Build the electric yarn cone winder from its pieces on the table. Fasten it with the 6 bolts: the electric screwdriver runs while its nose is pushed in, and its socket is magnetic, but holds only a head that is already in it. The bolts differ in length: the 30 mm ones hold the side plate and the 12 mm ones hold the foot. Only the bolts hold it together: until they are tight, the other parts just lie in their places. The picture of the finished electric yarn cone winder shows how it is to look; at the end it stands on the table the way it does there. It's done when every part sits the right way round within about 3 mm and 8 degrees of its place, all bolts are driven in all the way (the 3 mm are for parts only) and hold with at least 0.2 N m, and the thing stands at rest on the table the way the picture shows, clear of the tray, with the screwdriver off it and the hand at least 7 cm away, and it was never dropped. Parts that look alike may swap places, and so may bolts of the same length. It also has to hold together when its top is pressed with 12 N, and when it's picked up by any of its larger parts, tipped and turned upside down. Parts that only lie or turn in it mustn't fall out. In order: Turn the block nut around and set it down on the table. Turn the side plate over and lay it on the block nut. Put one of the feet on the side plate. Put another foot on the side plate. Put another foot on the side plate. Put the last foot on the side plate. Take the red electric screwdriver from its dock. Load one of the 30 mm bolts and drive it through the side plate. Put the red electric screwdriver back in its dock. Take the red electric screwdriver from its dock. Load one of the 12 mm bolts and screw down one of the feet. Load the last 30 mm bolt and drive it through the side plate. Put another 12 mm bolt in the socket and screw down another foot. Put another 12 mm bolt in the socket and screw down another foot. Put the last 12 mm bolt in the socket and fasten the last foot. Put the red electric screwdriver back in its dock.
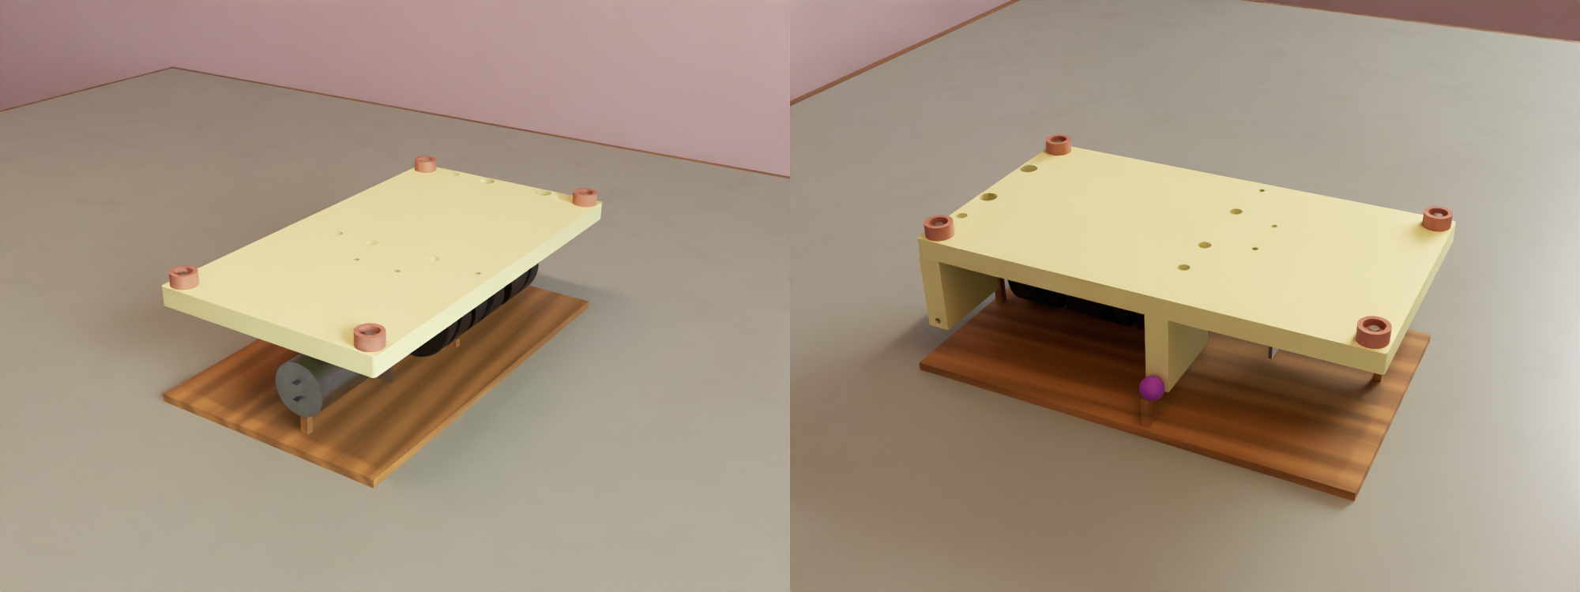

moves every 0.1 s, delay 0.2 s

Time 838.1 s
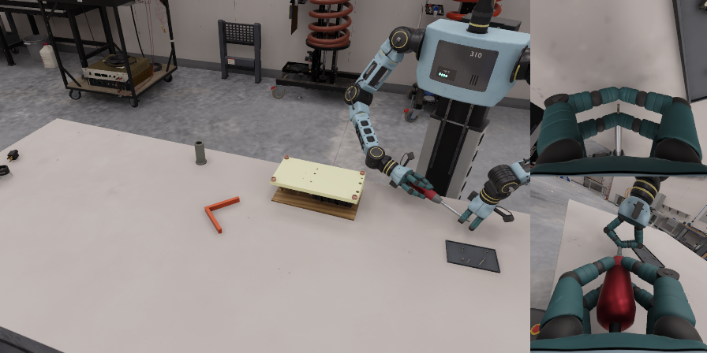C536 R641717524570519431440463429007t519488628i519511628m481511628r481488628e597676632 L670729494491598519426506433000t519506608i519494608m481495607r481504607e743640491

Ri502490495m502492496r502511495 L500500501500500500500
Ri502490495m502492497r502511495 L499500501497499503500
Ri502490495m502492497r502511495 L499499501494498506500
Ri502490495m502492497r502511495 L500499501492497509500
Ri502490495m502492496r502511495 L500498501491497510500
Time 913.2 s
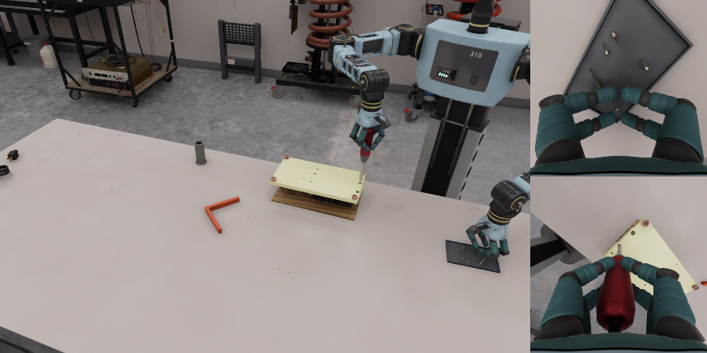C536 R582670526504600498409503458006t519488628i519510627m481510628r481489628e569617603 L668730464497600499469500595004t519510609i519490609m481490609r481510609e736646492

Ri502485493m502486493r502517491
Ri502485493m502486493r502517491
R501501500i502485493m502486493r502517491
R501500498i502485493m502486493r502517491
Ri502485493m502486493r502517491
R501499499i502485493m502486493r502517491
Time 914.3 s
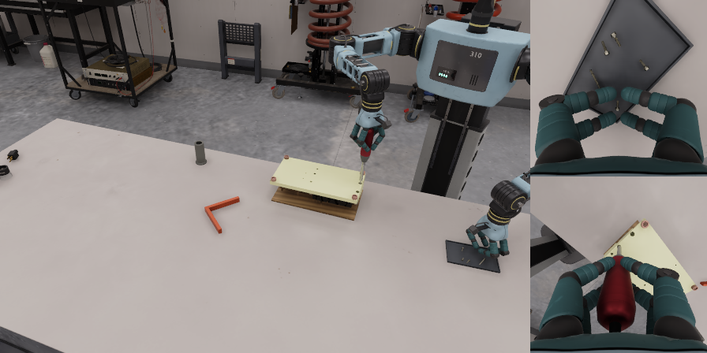C536 R582670525504600498409503458006t519488628i519510627m481510628r481489628e569617602 L668730464497600499469500595004t519510609i519490609m481490609r481510609e736646492

R500500501i502485492m502486493r502517491
R501501502i502485492m502486493r502517491
R501502502i502485492m502486493r502517491
Ri502485492m502486493r502517491
Ri502485493m502486493r502517491
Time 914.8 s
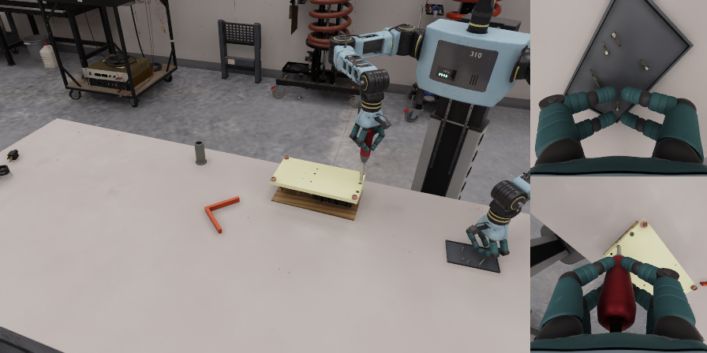C536 R582670525504600498409503458006t519488628i519510627m481510628r481489628e569617602 L668730464497600499469500595004t519510609i519490609m481490609r481510609e736646492

R499501501i502485493m502486493r502517491
R498500501i502485493m502486493r502517491
R498499501i502485493m502486493r502517491
Ri502485492m502486493r502517491
R499498503i502485492m502486493r502517491
R499499503i502485492m502486493r502517491
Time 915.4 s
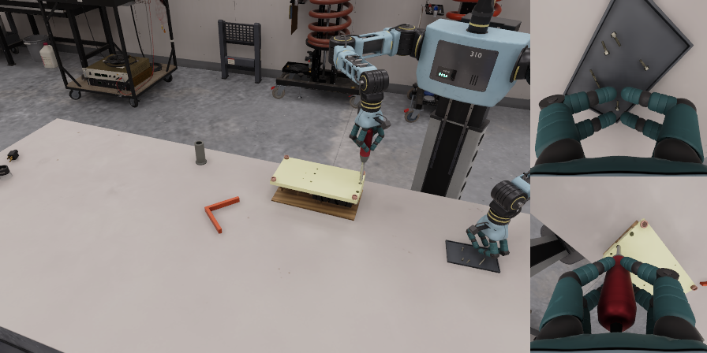C536 R582670525504600498409503458006t519488628i519510627m481510628r481489628e569617602 L668730464497600499469500595004t519510609i519490609m481490609r481510609e736646492

R500498503i502485492m502486493r502517491
R500498504i502485492m502486493r502517491
Ri502485492m502486493r502517491
R500500503i502485492m502486493r502517491
R501501502i502485492m502486493r502517491
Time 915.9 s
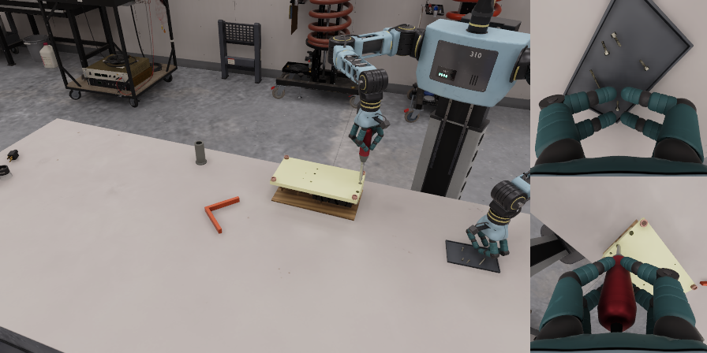C536 R581670526504600498409503458006t519488628i519510627m481510628r481489628e568617603 L668730464497600499469500595004t519510609i519490609m481490609r481510609e736646492

R501502501i502485492m502486493r502517491
R501503501i502485492m502486493r502517491
R500503501i502485492m502486493r502517491
R500503502i502485492m502486493r502517491
R500503502i502485492m502486493r502517491
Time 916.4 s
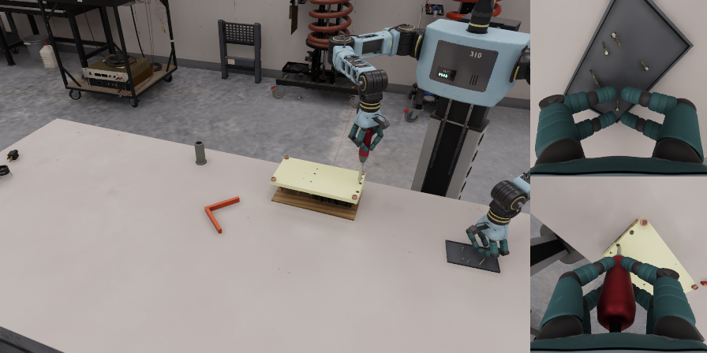C536 R581671526504600498409503458006t519488628i519510627m481510628r481489628e568618603 L668730464497600499469500595004t519510609i519490609m481490609r481510609e736646492

R501504502i502485492m502486493r502517491
R501505501501500500500i502485492m502486493r502517491
R501504501t499507497i502485492m502486493r502517491
R500504501i502485492m502486493r502517491
R500503502i502485492m502486493r502517491
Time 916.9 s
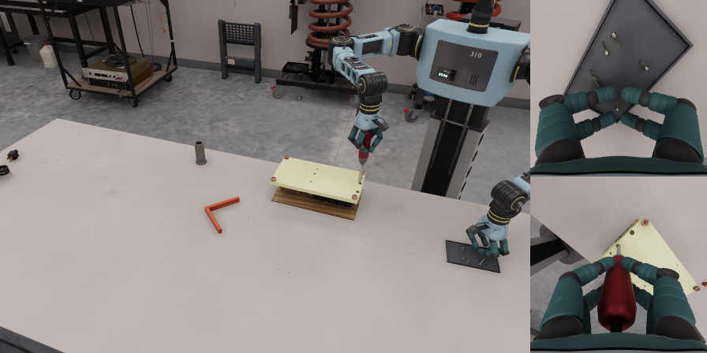C536 R581673526504600498409503458006t519488628i519510627m481510628r481489628e569619603 L668730464497600499469500595004t519510609i519490609m481490609r481510609e736646492

R500504502i502485493m502486493r502517491
R500504502i502485493m502486493r502517491
R500505501i502485493m502486493r502517491
Ri502485493m502486493r502517491
R499504501i502485493m502486493r502517491
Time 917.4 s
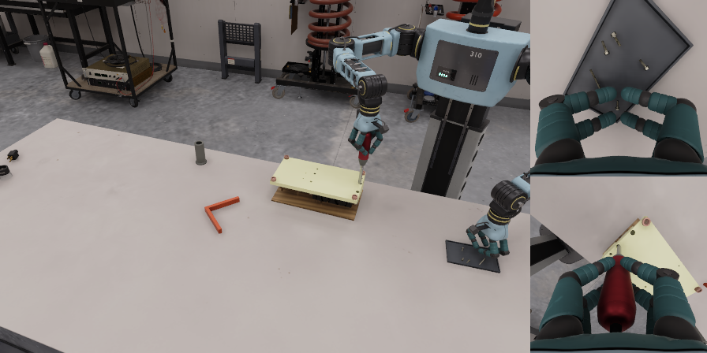C536 R581674526504600498409503458006t519488628i519510627m481510628r481489628e569619603 L668730464497600499469500595004t519510609i519490609m481490609r481510609e736646492

R499504502i502485493m502486493r502517491
R500504502i502486493m502486493r502517491
R500505502500500499500i502486493m502486493r502517491
Ri502486493m502486493r502517491
Ri502486493m502486493r502517491
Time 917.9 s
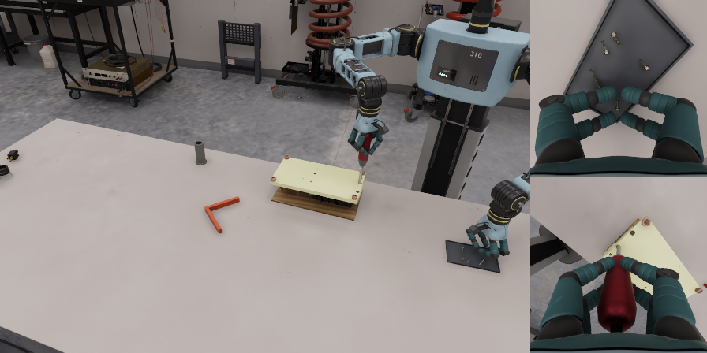C536 R581675526504600498409503458006t519488628i519510627m481510628r481489628e569620603 L668730464497600499469500595004t519510609i519490609m481490609r481510609e736646492

Ri502486493m502486493r502517491
Ri502486493m502486493r502517491
Ri502486493m502486493r502517491
R500499501i502486493m502486493r502517491
Ri502486493m502486493r502517491
Ri502486493m502486493r502517491
Ri502486493m502486493r502517491
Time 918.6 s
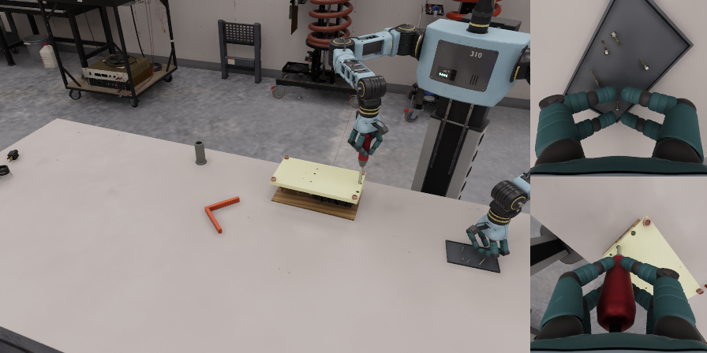C536 R581675526505600498410504458006t519488628i519510627m481510628r481489628e569620603 L668730464497600499469500595004t519510609i519490609m481490609r481510609e736646492

Ri502486493m502486493r502517491
Ri502486493m502486493r502517491
Ri502486493m502486493r502517491
Ri502486493m502486493r502517491
Ri502486493m502486493r502517491
Ri502486493m502486493r502517491
Ri502486493m502486493r502517491
Ri502486493m502486493r502517491
Ri502486493m502486493r502517491
Ri502486493m502486493r502517491
Ri502486493m502486493r502517491
Ri502486493m502486493r502517491
Ri502486493m502486493r502517491
Ri502486493m502486493r502517491
Ri502486493m502486493r502517491
Ri502486493m502486493r502517491
Ri502486493m502486493r502517491
Ri502486493m502486493r502517491
Ri502486493m502486493r502517491
Ri502486493m502486493r502517491
R500503502i502486493m502486493r502517491
R500504502i502486493m502486493r502517491
R500505502i502486493m502486493r502517491
Ri502486493m502486493r502517491
R500505501i502486493m502486493r502517491
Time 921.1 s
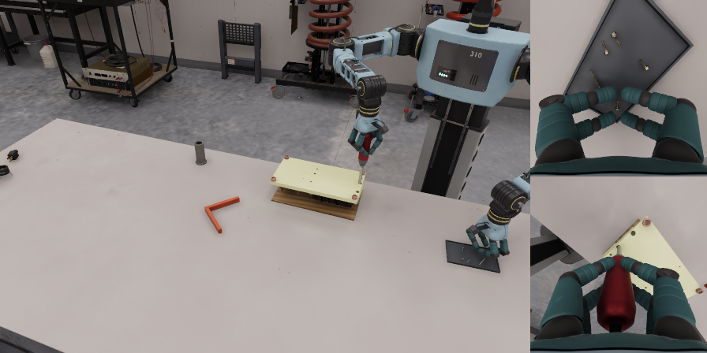C536 R581675526505600498409504458006t519488628i519510627m481510628r481489628e569620603 L668730464497600499469500595004t519510609i519490609m481490609r481510609e736646492

Ri502486493m502486493r502517491
R500505501i502486493m502486493r502517491
Ri502486493m502486493r502517491
R500505502i502486493m502486493r502517491
Ri502486493m502486493r502517491
R499506502i502486493m502486493r502517492
Rt499508497i502486493m502486493r502517492
Ri502486493m502486493r502517491
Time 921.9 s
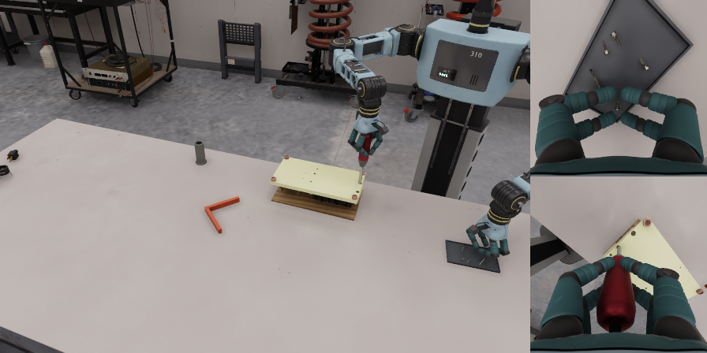C536 R581675526505600498410504458006t519488628i519510627m481510628r481489628e569620603 L668730464497600499469500595004t519510609i519490609m481490609r481510609e736646492

Ri502486493m502486493r502517491
R500506501i502486493m502486493r502517491
Ri502486493m502486493r502517492
Ri502486493m502486493r502517492
Ri502486493m502486493r502517492
Ri502486493m502486493r502517492
Ri502486493m502486493r502517492
Ri502486493m502486493r502517492
Ri502486493m502486493r502517492
Ri502486493m502486493r502517492
Ri502486493m502486493r502517492
Ri502486493m502486493r502517492
Ri502486493m502486493r502517492
Ri502486493m502486493r502517492
Ri502486493m502486493r502517492
Ri502486493m502486493r502517492
Ri502486493m502486493r502517492
Ri502486493m502486493r502517492
Ri502486493m502486493r502517492
Ri502486493m502486493r502517492
Ri502486493m502486493r502517492
Ri502486493m502486493r502517492
Ri502486493m502486493r502517492
Ri502486493m502486493r502517492
Ri502486493m502486493r502517492
Ri502486493m502486493r502517492
Ri502486493m502486493r502517492
Ri502486493m502486493r502517492
Ri502486493m502486493r502517491
Ri502486493m502486493r502517491
Ri502486494m502486494r502517492
Ri502486493m502486493r502516492
Ri502486493m502486493r502516492
Ri502486493m502486493r502516492
Ri502486493m502486493r502516492
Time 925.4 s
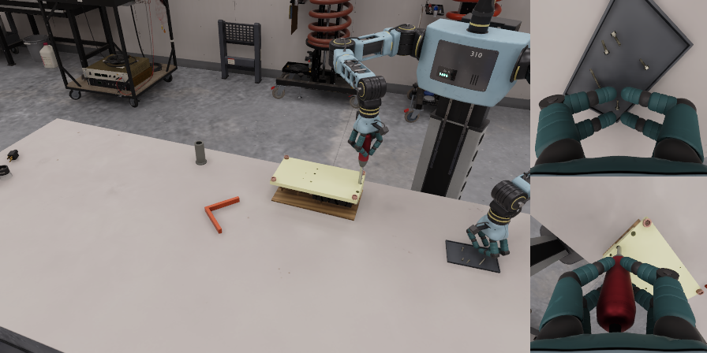C536 R582675526505600498410504458006t519488628i519510627m481510627r481489628e569620602 L668730464497600499469500595004t519510609i519490609m481490609r481510609e736646492

Ri502486494m502486494r502517492
Ri502486494m502486494r502517492
Ri502486494m502486494r502517492
Ri502486493m502486493r502516492
Ri502486493m502486493r502516492
Ri502486493m502486493r502516492
Ri502486493m502486493r502516492
Ri502486494m502486494r502516492
Ri502486494m502486494r502516492
Ri502486494m502486494r502516492
Ri502486493m502486493r502516492
Ri502486493m502486493r502516492
Ri502486493m502486493r502516492
Ri502486493m502486493r502516492
Ri502486493m502486493r502516492
Ri502486493m502486493r502516492
Ri502486493m502486493r502516492
Ri502486493m502486493r502516492
Ri502486493m502486493r502516492
Ri502486493m502486493r502516492
Ri502486493m502486493r502516492
Ri502486493m502486493r502516492
Ri502486493m502486493r502516492
Ri502486493m502486493r502516492
Ri502486493m502486493r502516492
Ri502486493m502486493r502516492
Ri502486493m502486493r502516492e541611485
Ri502486493m502486493r502516492
Ri502486493m502487493r502516492
Rt499509496i502485492m502487494r502516492
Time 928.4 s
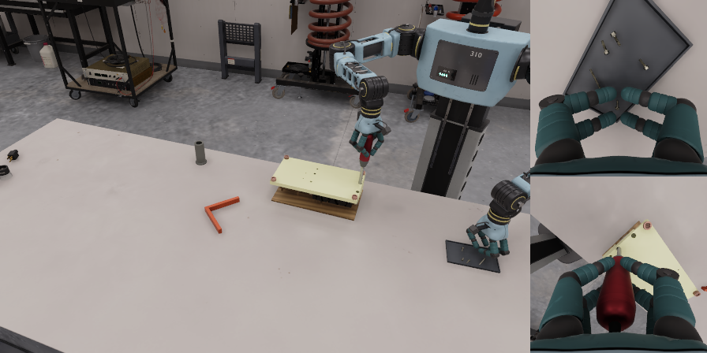C536 R584674523503600497413501451006t519488628i519510628m481510627r481489627e572632599 L668730464497600499469500595004t519510609i519490609m481490609r481510609e736646492

Ri502485493m502487495r502516493
Ri502486493m502487494r502516493
Ri502486493m502487494r502516492
Ri502486493m502487493r502516492
Ri502486494m502487494r502516492
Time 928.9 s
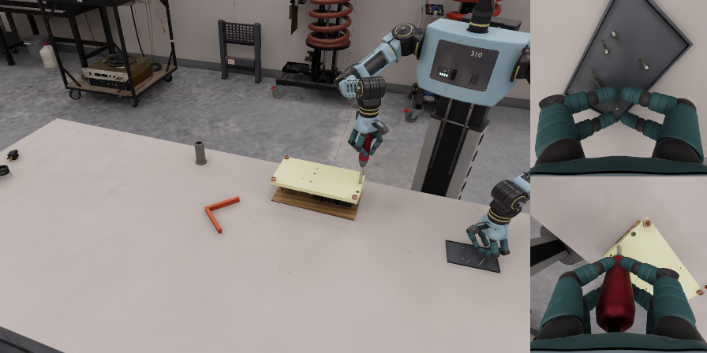C536 R582675526505600498410504458005t519488628i519509627m481510627r481489628e579647599 L668730464497600499469500595004t519510609i519490609m481490609r481510609e736646492

R499505502i502486494m502487494r502516492
Ri502486494m502487494r502516492
Ri502486494m502487494r502516492
Ri502486494m502487494r502516492
Ri502486494m502487494r502516492
Ri502486494m502487494r502516492
Ri502486494m502487494r502516492
Ri502486494m502487494r502516492
Ri502486494m502487494r502516492
Ri502486494m502487494r502516492
Ri502486494m502487494r502516492
Ri502486494m502487494r502516492
Ri502486494m502487494r502516492
Ri502486494m502487494r502516492
Ri502486494m502487494r502516492
Ri502486494m502487494r502516492
Ri502486494m502487494r502516492
Ri502486494m502487494r502516492
Ri502486494m502487494r502516492
Ri502486494m502487494r502516492
R499503502i502486494m502487494r502516492
R500500501i502486494m502487494r502516492
R500497501i502486494m502487494r502516492e496494500
R500496501i502486493m502487494r502516492
R500497502i502486493m502487494r502517492e495492501
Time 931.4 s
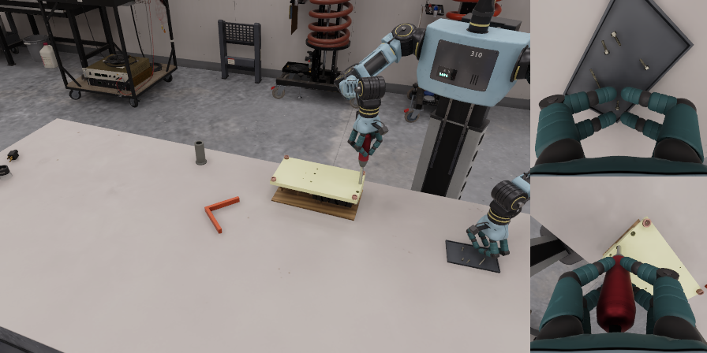C536 R581675526505600498409504458005t519488628i519510627m481510627r481489628e579647598 L668730464497600499469500595004t519510609i519490609m481490609r481510609e736646492

R500498502i502486493m502487494r502517492
Ri502486493m502486494r502517492
Ri502486493m502486494r502516492
Ri502486493m502486494r502516492
Ri502486493m502486493r502517491
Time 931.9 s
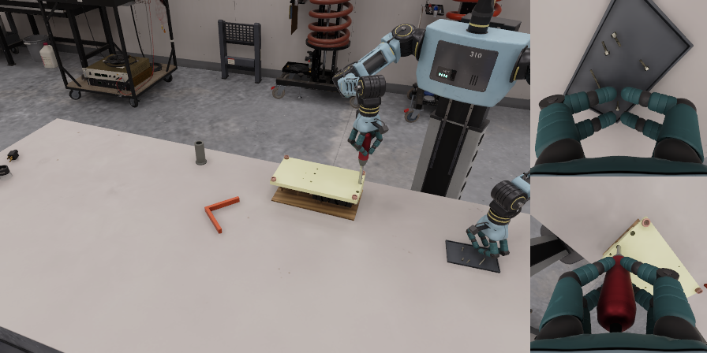C536 R581674526505600498409504458006t519488628i519510627m481510628r481489628e577645599 L668730464497600499469500595004t519510609i519490609m481490609r481510609e736646492

Ri502486493m502487493r502517491
Ri502486493m502487493r502517491
Ri502486493m502487493r502517492
Ri502486493m502487493r502517491
Ri502486493m502487493r502517491
Ri502486493m502487493r502517491
Ri502486493m502487493r502517491
Ri502486493m502487493r502517491
Ri502486493m502487493r502517491
Ri502486493m502487493r502517491
Ri502486493m502487494r502517492
Ri502486493m502487494r502517492
Ri502486493m502487494r502517492
Ri502486493m502486493r502517491
Ri502486493m502486493r502517491
Ri502486493m502486493r502517491
Ri502486493m502486493r502517491
Ri502486493m502486493r502517491
Ri502486493m502486493r502517491
Ri502486493m502486493r502517491
Ri502486493m502486493r502517491
Ri502486493m502486493r502517491
Ri502486493m502486493r502517491
Ri502486493m502486493r502517491
Ri502486493m502486493r502517491
Ri502486493m502486493r502517491
Ri502486493m502486493r502517491
Ri502486493m502486493r502517491
Ri502486493m502486493r502517491
Ri502486493m502486493r502517491
Ri502486493m502486493r502517491
Ri502486493m502486493r502517491
Rt499508497i502487494m502487494r502516492
R500502501t499507498i502488495m502489495r502515493
R501503502t499506498i502489495m502490495r502514493
R501505502i502490496m502490496r502513494
R500505502t499505498i502490496m502491496r502512494
R499505502i502490496m502491496r502512494
Ri502491496m502491496r502512494
R498504501i502491496m502492496r502512494
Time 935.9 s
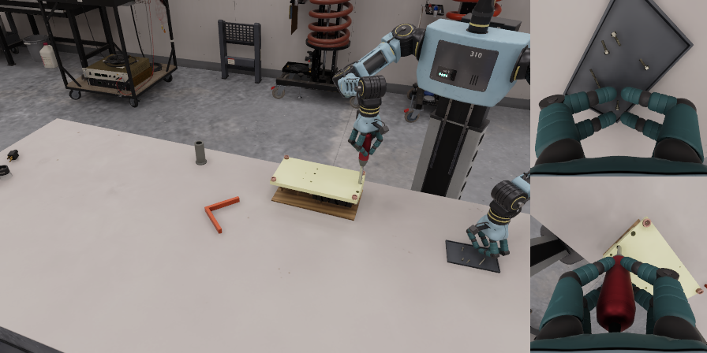C536 R582675526505600498409504458006t519488628i519510628m481510628r481489628e577645599 L668730464497600499469500595004t519510609i519490609m481490609r481510609e736646492

R499504501i502491496m502492496r502511494
R499504500i502491496m502492496r502511495
R500505501i502491496m502492496r502511495
R501505501t499504498i502491496m502492496r502511495
Ri502491496m502492497r502511495
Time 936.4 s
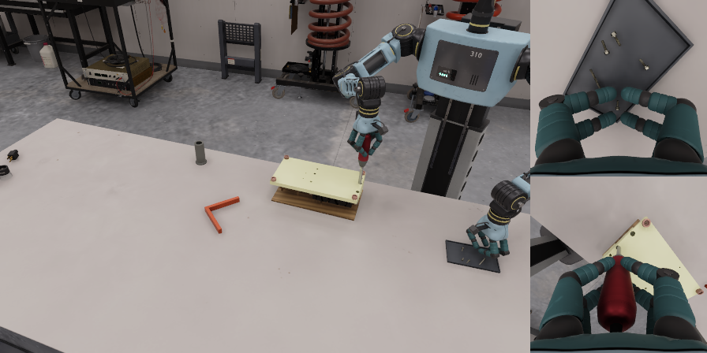C536 R581675526505600498409504458006t519488628i519510627m481510627r481489628e577645599 L668730464497600499469500595004t519510609i519490609m481490609r481510609e736646492

Ri502491496m502492497r502511495
R501505502i502491496m502492497r502511495
R500505503i502491496m502492497r502511495
Ri502491496m502492497r502511495
Ri502492496m502492497r502511495
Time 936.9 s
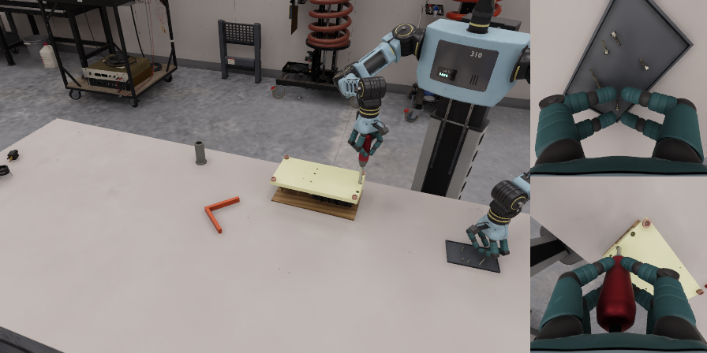C536 R582675526505600498409504458006t519488628i519510627m481510627r481489628e578646599 L668730464497600499469500595004t519510609i519490609m481490609r481510609e736646492

R499505502i502492496m502492497r502511495
Ri502492497m502492497r502511495
Ri502492497m502492497r502511495
R499505501i502492497m502492497r502511495
Ri502491497m502492497r502511495
Ri502491497m502492497r502511496
Ri502491497m502492497r502511496
R500506502i502491497m502492497r502511496
Ri502491497m502492497r502511495
R500505502i502492497m502492497r502511495
Ri502492497m502492497r502511495
Ri502492497m502492498r502511496
R499506502i502491497m502492498r502511496
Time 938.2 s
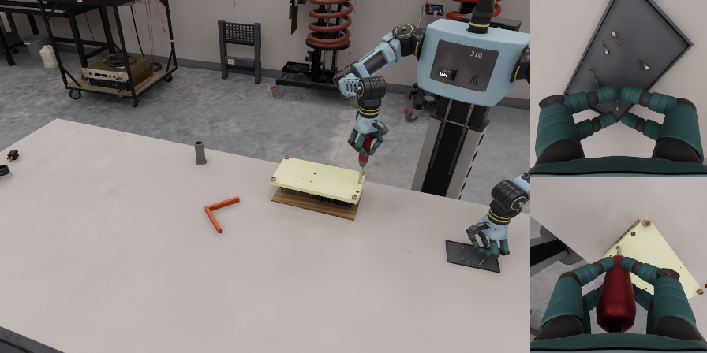C536 R581675526505600498409504458006t519488628i519510627m481510628r481489628e577646599 L668730464497600499469500595004t519510609i519490609m481490609r481510609e736646492

Ri502491497m502492497r502511495
R499505502i502491497m502492497r502511495
Ri502492497m502492497r502511495
Ri502492497m502493497r502511495
Ri502492497m502493497r502511495
R500506501i502492497m502493497r502511495
Ri502492497m502492497r502511495
R500505502i502492497m502492497r502511496
Ri502492497m502493497r502511496
Ri502492497m502493497r502511496
Ri502492497m502493497r502511495
R500506502i502492497m502492497r502511495
Ri502492497m502492497r502511495
Ri502492497m502492497r502511495
R499505501i502492497m502493497r502511495
Ri502492496m502493497r502511495
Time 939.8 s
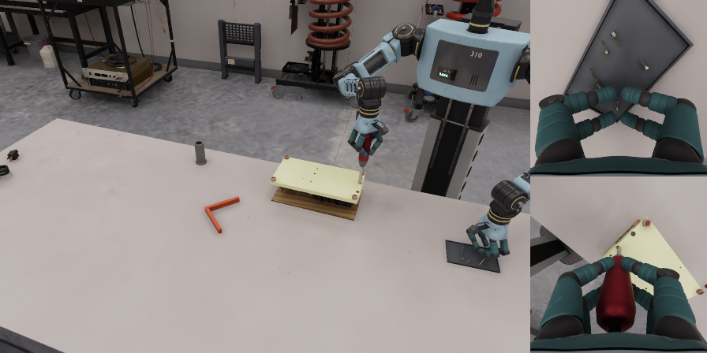C536 R582675526505600498409504458006t519488628i519510627m481510627r481489628e577646599 L668730464497600499469500595004t519510609i519490609m481490609r481510609e736646492

R499506501i502492496m502493497r502511495
Ri502492496m502492497r502511495
Ri502492497m502492497r502511496
R500505502i502492497m502492497r502511496
Ri502492497m502492497r502511496
Ri502492497m502492497r502511495
R500506502i502492497m502492497r502511495
Ri502492497m502492497r502511495
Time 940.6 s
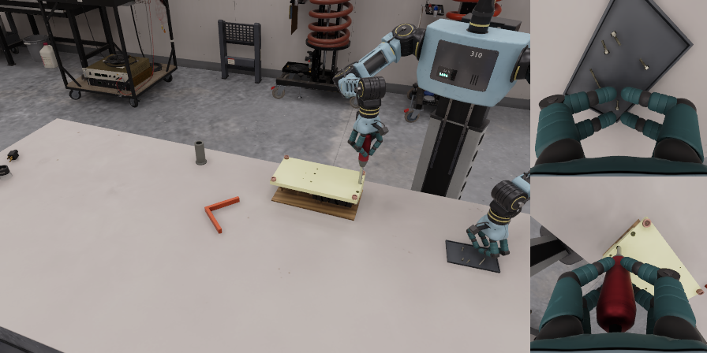C536 R582676526505600498409504458006t519488627i519510627m481510627r481489627e578646599 L668730464497600499469500595004t519510609i519490609m481490609r481510609e736646492

Ri502492497m502492497r502511496
Ri502492497m502492497r502511496
Ri502492497m502492497r502511496
Ri502492497m502492497r502511495
Ri502492497m502492497r502511495
R499505501i502492497m502492497r502511495
Ri502492497m502492497r502511496
Ri502492497m502492497r502511496
R499506502i502492497m502492497r502511496
Ri502492497m502492497r502511495
Ri502492497m502492497r502511495
R500505502i502492497m502492497r502511495
Ri502492497m502492497r502511495
Ri502492497m502492497r502511495
R500506502i502492497m502492497r502511495
Ri502492497m502492497r502511495
Ri502492497m502492497r502511496
R499505501i502492497m502492497r502511496
Ri502492497m502492497r502511495
R499506501i502492497m502492497r502511495
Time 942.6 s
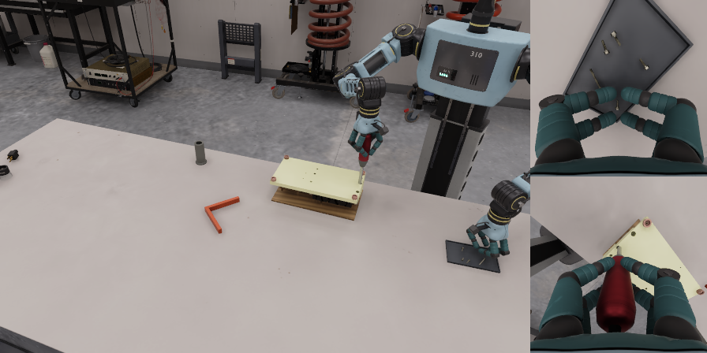C536 R582676526505600498409504458006t519488627i519510627m481510627r481489627e578646599 L668730464497600499469500595004t519510609i519490609m481490609r481510609e736646492

Ri502492497m502492497r502511495
Ri502492497m502492497r502511495
R500505502i502492497m502492497r502511496
Ri502492497m502492497r502511496
Ri502492497m502492497r502511496
R499506502i502492497m502492497r502511495
Ri502492497m502492497r502511495
Ri502492497m502492497r502511495
Ri502492497m502492497r502511495
Ri502492497m502492497r502511495
Ri502492497m502492497r502511495
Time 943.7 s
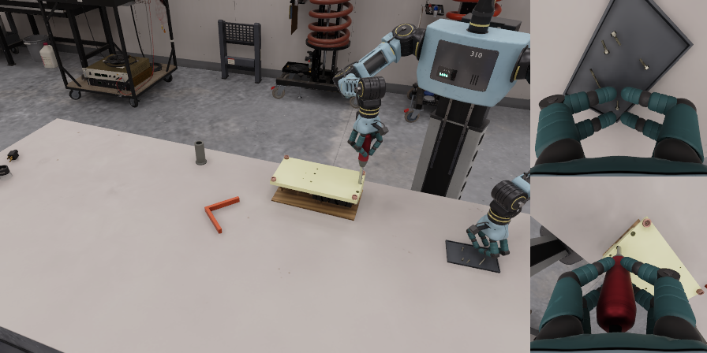C536 R581676526505600498409504458006t519488627i519510627m481510627r481489627e577646599 L668730464497600499469500595004t519510609i519490609m481490609r481510609e736646492

Ri502492498m502492497r502511496
Ri502492498m502492497r502511496e519524493
Ri502492497m502492497r502511496
Ri502491497m502492497r502511495
R500506502i502491497m502492497r502511495
Ri502492497m502492497r502511495
Ri502492497m502492497r502511495
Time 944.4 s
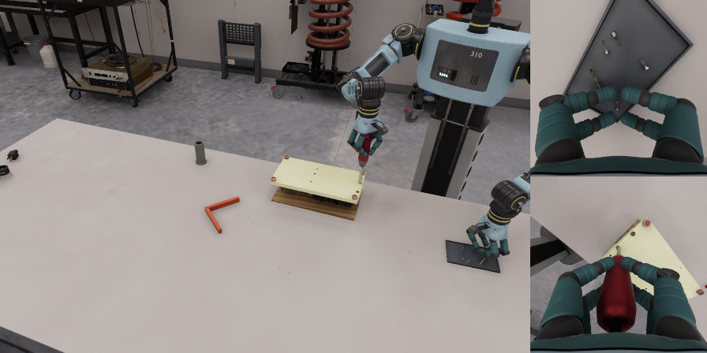C536 R581676526505600498409504458006t519488627i519510627m481510627r481489627e582651597 L668730464497600499469500595004t519510609i519490609m481490609r481510609e736646492

Ri502492497m502492497r502511496
Ri502492497m502492497r502511496
Ri502492497m502492497r502511496
Ri502492497m502492497r502511495
Ri502492497m502492497r502511495
Ri502492497m502492497r502511495
Ri502492497m502492497r502511496
Ri502491497m502492497r502511496
Ri502491497m502492497r502511496
Ri502491497m502492497r502511495
Ri502491497m502492497r502511495
Ri502491497m502492497r502511495
Ri502491496m502492497r502511495
Ri502491496m502492497r502511495
Ri502491496m502492497r502511495
Ri502492497m502492497r502511496
Ri502492497m502492497r502511496
Ri502492497m502492497r502511496
Ri502491497m502492497r502511495
Ri502491497m502492497r502511495
Ri502491497m502492497r502511495
Ri502491496m502492497r502511495
Ri502491496m502492497r502511495
Ri502491496m502492497r502511495
R499503502i502491497m502492497r502511496
R499500502i502491497m502492497r502511496e496496502
R499498502i502491497m502492497r502511496
R500497502i502491496m502492497r502511495e494493502
Ri502491496m502492497r502511495
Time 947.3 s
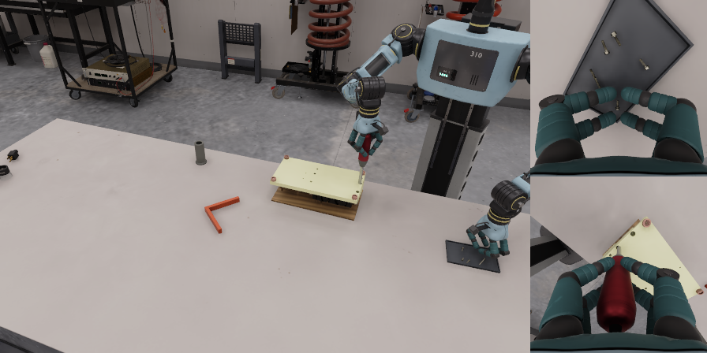C536 R581675526505600498409504458006t519488628i519510627m481510627r481489628e581650597 L668730464497600499469500595004t519510609i519490609m481490609r481510609e736646492

Ri502491496m502492497r502511495
Ri502491496m502492497r502511495
Ri502491496m502492497r502511495
Ri502491496m502492497r502511495
Ri502491496m502492497r502511495
Ri502491496m502492497r502511495
Ri502491496m502492497r502511495
Ri502491496m502492497r502511495
Ri502491496m502492497r502511495
Ri502491496m502492497r502511495
Ri502491496m502492497r502511495
Ri502491496m502492497r502511495
Ri502491496m502492497r502511495
Ri502491496m502492497r502511495
Ri501491496m502492496r501511495
Ri501491496m502492496r501511495
Ri501491496m502492496r501511495
Ri501491496m502492497r501511495
Ri501491496m502492497r501511495
Ri501491496m501492497r501511495
Ri501491496m501492497r501511495
Ri501491496m501492497r501511495
Ri501491496m501492497r501511495
Ri501491496m501492497r501511495
Ri501491496m501492497r501511495
Ri501491496m501492496r501511495
Ri501491496m501492496r501511495
Ri501491496m501492496r501511495
Ri501491496m501492497r501511495
Ri501491496m501492497r501511495
Ri501491496m501492497r501511495
Ri501491496m501492497r501511495
Ri501491496m501492497r501511495
Ri501491496m501492497r501511495
Ri501491496m501492497r501511495
Ri501491496m501492497r501511495
Ri501491496m501492496r501511495
Ri501491496m501492496r501511495
Ri501491496m501492496r501511495
Ri501491496m501492497r501511495
R500502501i501491496m501492497r501511495
Ri501491496m501492497r501511495
R500501502t500504499i501491496m501492497r501511495
R500500502i501491496m501492497r501511495
Ri501491496m501492497r501511495
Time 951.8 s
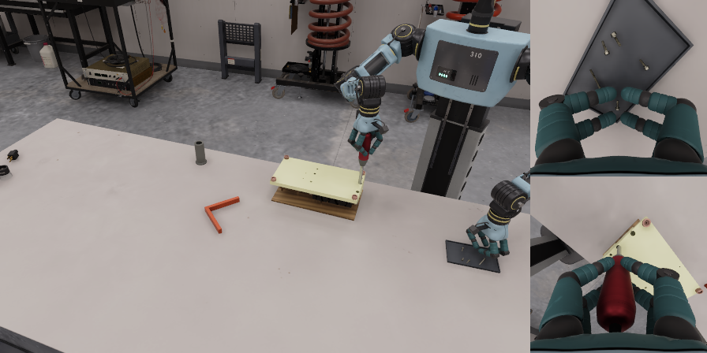C536 R581674526505600498409504458007t519487628i519510627m481510628r481488628e580649597 L668730464497600499469500595004t519510609i519490609m481490609r481510609e736646492

R500499501i501491496m501492497r501511495
Ri501491496m501492497r501511495
R500499500i501491496m501492497r501511495
R499498501i501491496m501492497r501511495
R499498503i501491496m501492497r501511495
R499500503i501490496m501492497r501511495
R500501502i501490495m501492496r501512494
Ri501490496m502492496r501512495
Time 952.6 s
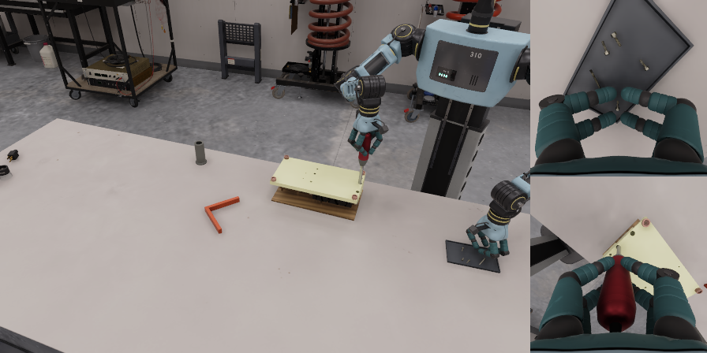C536 R581674526505600499409504458007t519488628i519510627m481510628r481488628e580649597 L668730464497600499469500595004t519510609i519490609m481490609r481510609e736646492

R501502501i502490496m502492496r502512495
Ri502491496m502492497r502512495
R500501501i502491496m502492497r502512495
R499500503i502491496m502492497r502512495
R500499502i502491496m502492497r502512495
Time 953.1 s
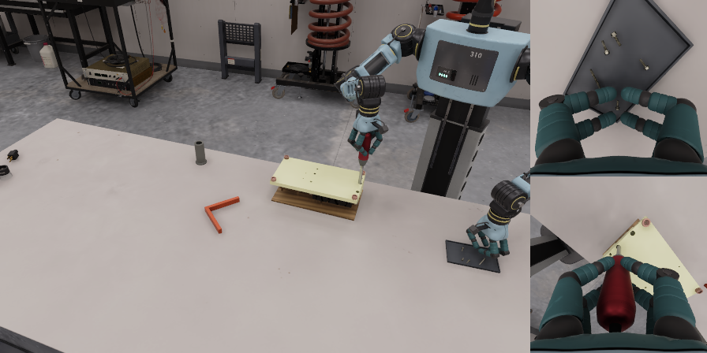C536 R581674526505600498409504458007t519488628i519510627m481510628r481488628e580649597 L668730464497600499469500595004t519510609i519490609m481490609r481510609e736646492

R501500502i502490495m502492496r502512494
R501501501i502490495m502492496r502512494
R501502501i502491495m502492496r502512494
Ri502491496m502492497r502512495
R500503501i502491496m502492497r502512495
R500501502i502491496m502492496r502512494
R501500502i502491496m502492496r502512494
